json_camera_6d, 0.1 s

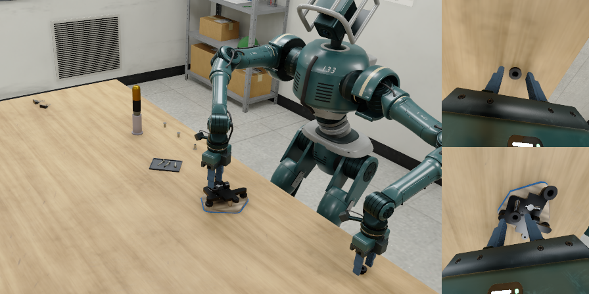R -19 112 1591, -6 88 48, 52 -38 77, 39. L 403 337 1366, -6 88 48, 78 -26 57, 47. Base. Camera 948, 6 -88 -48
{"right": {"position": [-0.019, 0.112, 1.591], "rotation": [-0.852, -0.296, 0.431, 0.520, -0.379, 0.766], "gripper": 0.039}, "left": {"position": [0.403, 0.337, 1.366], "rotation": [-0.625, -0.406, 0.667, 0.779, -0.260, 0.571], "gripper": 0.047}, "base": [0.000, 0.000, 0.000]}

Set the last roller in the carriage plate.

{"right": {"position": [-0.019, 0.106, 1.588], "rotation": [-0.852, -0.296, 0.432, 0.520, -0.380, 0.765], "gripper": 0.039}, "left": {"position": [0.403, 0.340, 1.367], "rotation": [-0.624, -0.406, 0.667, 0.779, -0.260, 0.571], "gripper": 0.047}, "base": [0.000, 0.000, 0.000]}
